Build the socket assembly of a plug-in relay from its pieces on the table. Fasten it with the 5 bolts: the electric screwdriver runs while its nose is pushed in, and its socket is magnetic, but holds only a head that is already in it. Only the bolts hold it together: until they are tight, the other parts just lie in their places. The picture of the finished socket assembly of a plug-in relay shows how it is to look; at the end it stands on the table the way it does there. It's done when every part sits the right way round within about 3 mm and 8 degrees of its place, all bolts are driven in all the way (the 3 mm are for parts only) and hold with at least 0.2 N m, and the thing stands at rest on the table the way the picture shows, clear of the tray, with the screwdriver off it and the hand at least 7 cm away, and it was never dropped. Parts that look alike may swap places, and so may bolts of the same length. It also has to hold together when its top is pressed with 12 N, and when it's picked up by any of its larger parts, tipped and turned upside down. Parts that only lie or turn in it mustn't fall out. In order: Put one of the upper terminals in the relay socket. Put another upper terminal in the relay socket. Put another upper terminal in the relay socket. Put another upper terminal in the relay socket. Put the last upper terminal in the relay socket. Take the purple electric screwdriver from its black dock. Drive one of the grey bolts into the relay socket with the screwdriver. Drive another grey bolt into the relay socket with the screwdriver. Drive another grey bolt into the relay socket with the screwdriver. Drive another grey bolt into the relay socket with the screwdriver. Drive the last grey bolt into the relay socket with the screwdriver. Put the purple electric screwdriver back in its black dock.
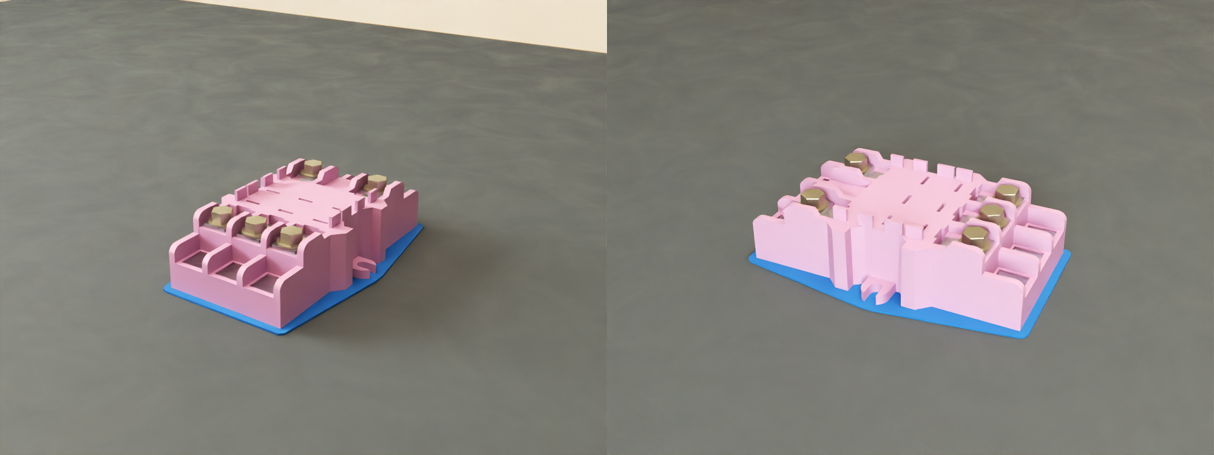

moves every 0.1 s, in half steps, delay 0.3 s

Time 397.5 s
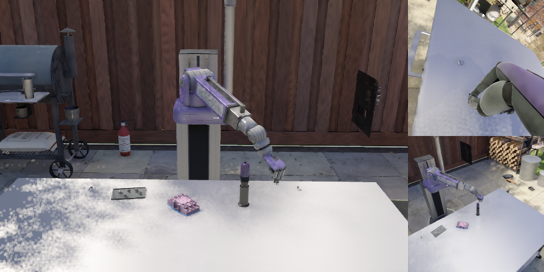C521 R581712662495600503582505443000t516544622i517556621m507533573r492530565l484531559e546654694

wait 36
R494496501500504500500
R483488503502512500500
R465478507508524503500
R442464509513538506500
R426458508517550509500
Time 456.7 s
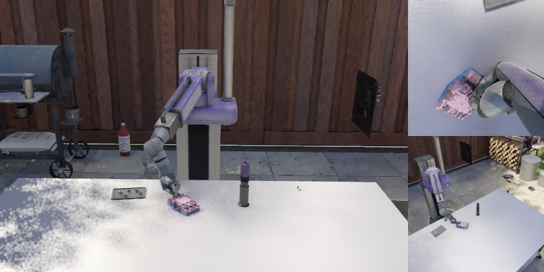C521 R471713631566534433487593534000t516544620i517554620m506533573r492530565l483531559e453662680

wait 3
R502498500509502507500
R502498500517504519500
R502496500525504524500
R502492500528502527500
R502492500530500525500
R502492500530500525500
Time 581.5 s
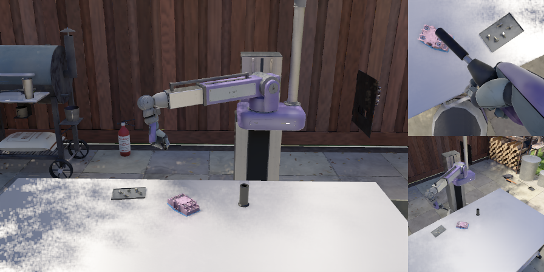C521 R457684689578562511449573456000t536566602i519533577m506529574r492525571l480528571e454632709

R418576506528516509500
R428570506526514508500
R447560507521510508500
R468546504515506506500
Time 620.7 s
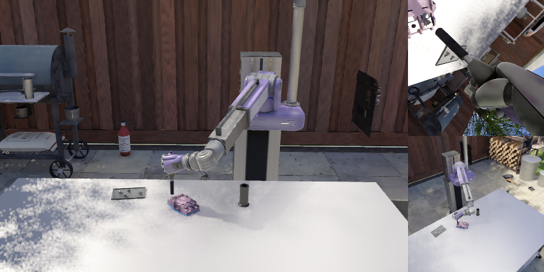C521 R459681641463513592412528461000t536565602i519532576m506529574r492525570l479527571e512657628

B494438502
Rr499502481 B494440503
Rm501499495 B495444502
Rt498508495 B495454502
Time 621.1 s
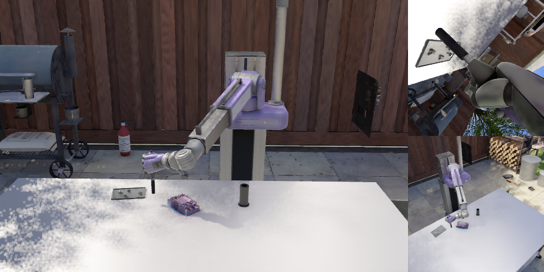C521 R437681643463513592412528461000t536565602i519532576m505529574r492525570l479527571e492657630

B497466501
B498482501
Rr500502481
hold
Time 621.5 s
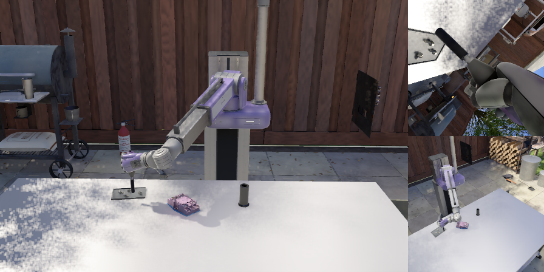C521 R417681645463513592413528460000t536565602i519532576m506529574r491525570l479527571e471657633

hold
hold
hold
Rr501503481
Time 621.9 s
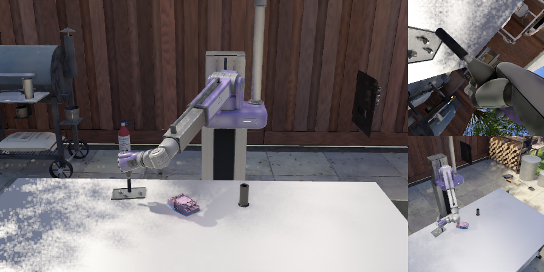C521 R415681645462513592413528460000t536565602i519532576m506529574r491525570l479527571e467657633

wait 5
Ri501498476
Rr500502481
hold
hold
R498502499497494493500
R496506495498488486500
R494512491497478476500
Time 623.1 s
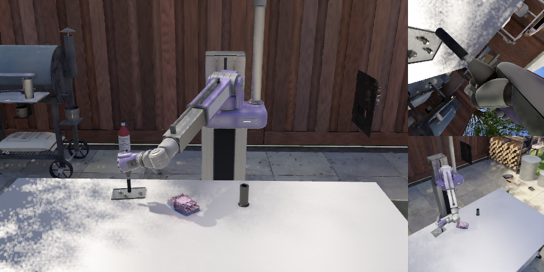C521 R415681645462513592413528460000t536565602i519531576m506529574r492525570l479527571e466657633

R494516488498470464500m500500496
R492520487501462457500i500499476
R490522483507460456500r499502481
R491524481511458457500
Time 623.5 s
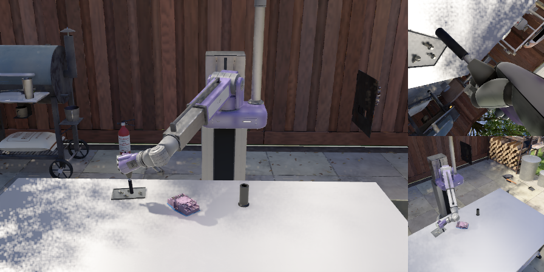C521 R413683644455518587421538451000t536565602i519531576m506529574r492525570l479527571e467656635

R491526481517458458500
R490526483524458460500
R490528480527458463500
R488530479531458468500
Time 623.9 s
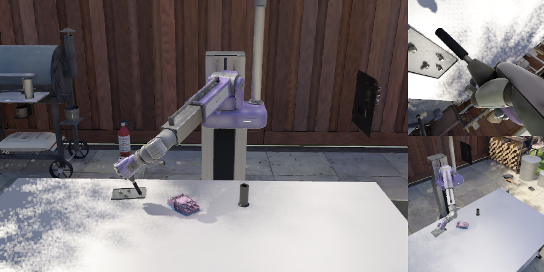C521 R411689639439528575452561438000t536565602i519531576m506529574r491525570l479527571e464651640

R487530481536460474500r500502481
R488530482540460479500
R493528483542460483500
R492530484543460489500
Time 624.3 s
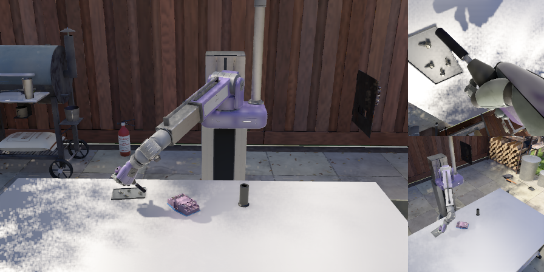C521 R408696635426529561486582444000t536565602i519531576m506529574r491525570l479527571e459651640

R490530486541462495500r501503481
R491530489533470499500
R495530494523478499500m499500495
R498522496512488501500
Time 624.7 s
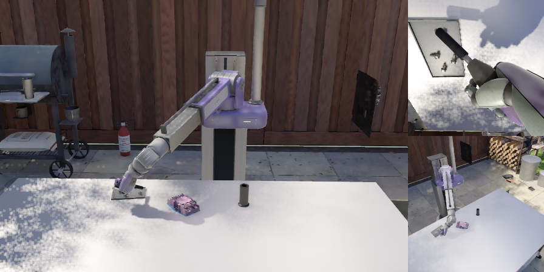C521 R406702630413520546507595471000t536565602i519531576m506529574r491525570l479527571e457658634

R501514498
hold
R500498500500500497500m501499495
hold
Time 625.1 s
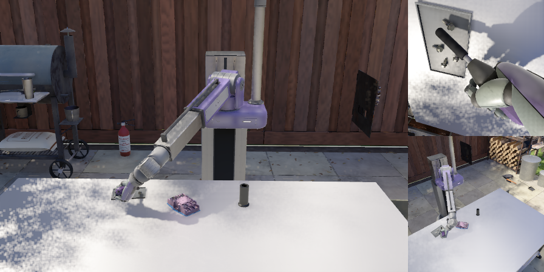C521 R404708628408513536508599487000t536565602i519531576m505529574r492525570l479527571e457666632

Rr500502481
R500496503
hold
hold
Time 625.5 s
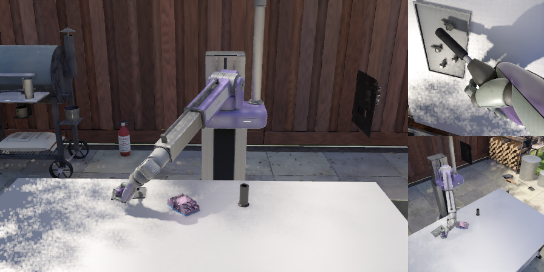C521 R404708628408513536509599487000t536565602i519531576m506529574r492525570l479527571e457667632

hold
Ri500499476
hold
hold
hold
hold
hold
hold
hold
hold
Rr499502481
hold
hold
hold
hold
Rr500502481
Rm500499496
hold
Rr501503481
hold
hold
hold
Rm500500495
hold
hold
hold
Rr500502481
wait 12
Rm501499496
hold
hold
hold
R503496495r499502481
R505494486
R508494479
R506494477m500500495
R504498483
R502506494r500502481
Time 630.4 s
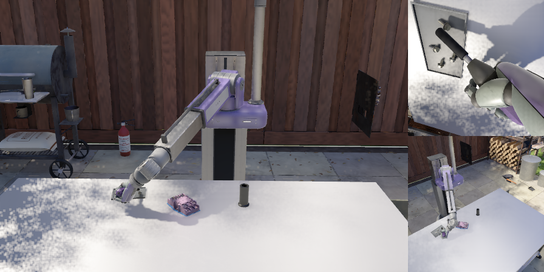C521 R405708626408513536509599487000t536565602i519531576m506529574r491525570l479527571e458667630

R500514500
R500516500
R500512500r501503481
R502508501m500499495
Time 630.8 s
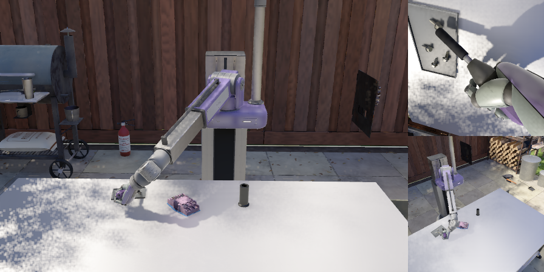C521 R406709623408513536509599487000t536565602i519531576m506529574r491525570l479527571e458667627

R500506503
R500504503
R500502503
hold
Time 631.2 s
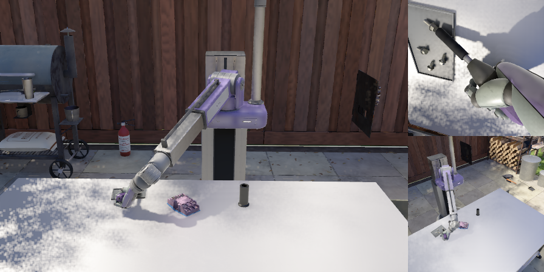C521 R406712623408513536509599487000t536565602i519531576m506529574r492525570l479527571e458670626

hold
Ri501499476
Rr500502481
hold
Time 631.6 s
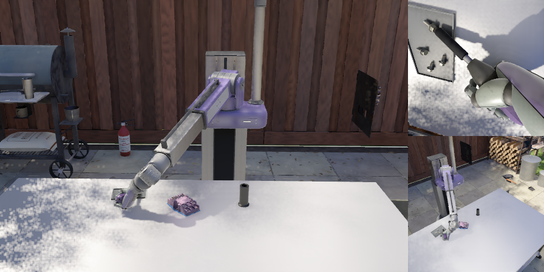C521 R406712623408514536510599488000t536565602i519531576m506529574r492525570l479527571e458671626

hold
Rm499500496
hold
R503490502
R505482503
R504482505m501499495
R504488505i500499476
R501492506
R503494507
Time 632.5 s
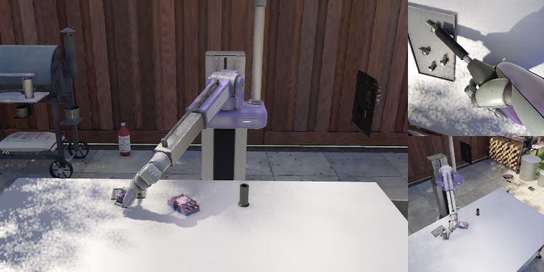C521 R406711623408514536509599487000t536565602i519531576m505529574r492525570l479527571e458670627

R500496507
R501498506
R501498506
R503498507
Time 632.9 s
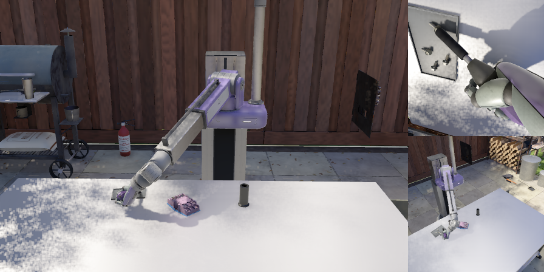C521 R406710624408513536509599487000t536565602i519531576m506529574r492525570l479527571e459669628

R503498507
hold
R501500506l503501475
hold
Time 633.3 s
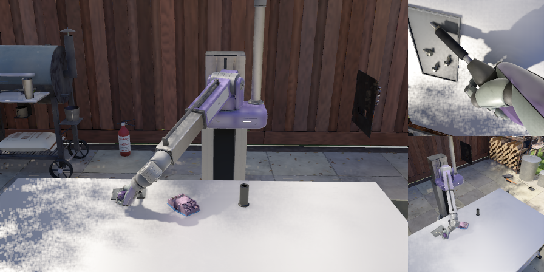C521 R407710625408513536509599487000t536565602i519531576m506529574r492525570l479527571e459669629

R501500506
R502498504
R504500505
hold
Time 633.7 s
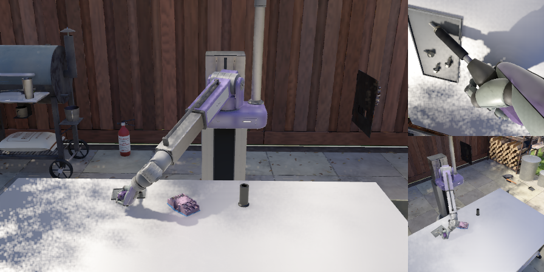C521 R407711625408513536509599487000t536565602i519531576m506529574r492525570l479527571e459669629

R501500506r499502481
hold
R501498506
hold
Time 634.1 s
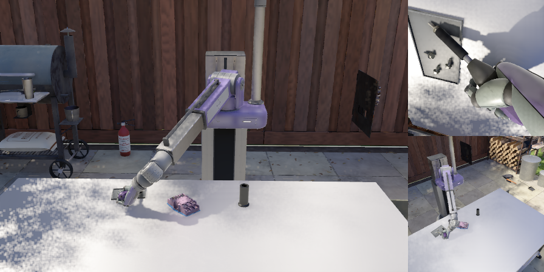C521 R407711626408513536509599487000t536565602i519531576m506529574r492525570l479527571e460670630

R501496506
R501496506r500502481
R503496507
Rm500500496
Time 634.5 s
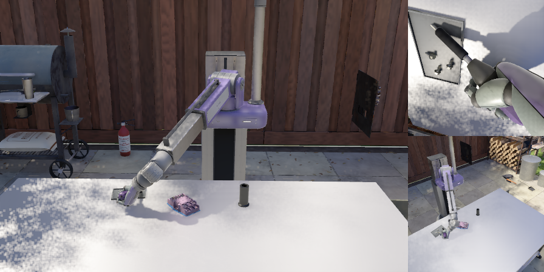C521 R407711627408513536509599487000t536565602i519531576m506529574r491525570l479527571e460670630

R504494505r501503481
hold
R503492507
hold
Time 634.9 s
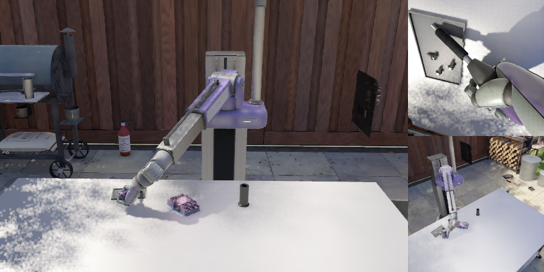C521 R407711627408513536509599487000t536565602i519531576m505529574r491525570l479527571e460670631

R501492506
R499492504
R499490504
R501488506
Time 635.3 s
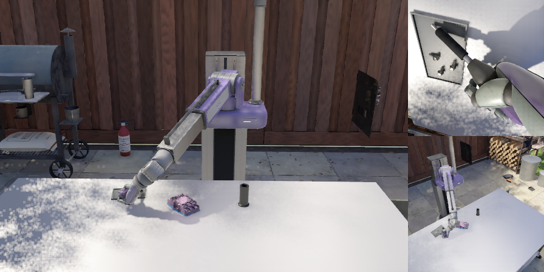C521 R408711628408513536509599487000t536565602i519531576m505529574r492525570l479527571e460669632

R497484510
R493480517r500502481
R489480519
R493482517m500499495
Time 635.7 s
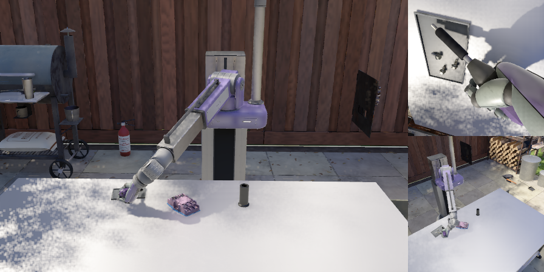C521 R408709629408513536509599487000t536565602i519531576m505529574r492525570l479527571e460668633

R496490512
R498494506
hold
hold
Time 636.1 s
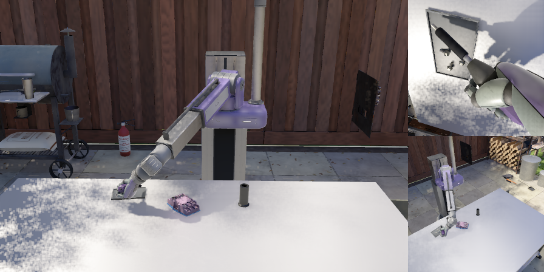C521 R406706632408513536509599487000t536565602i519531576m505529574r492525570l479527571e459665636

hold
hold
hold
hold
hold
hold
hold
Rl502500475
hold
hold
hold
Rm501500496r499502481l503501475
hold
hold
hold
hold
Rr500503481
Rm500499495
hold
hold
Rr501503481l503501475
hold
hold
hold
hold
hold
hold
Rm500499495r500502481
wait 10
Rm499500496
Rr499502481
R504494501
R509488501497500498500
R522478496490502497500m501500495
R538468488478506496500
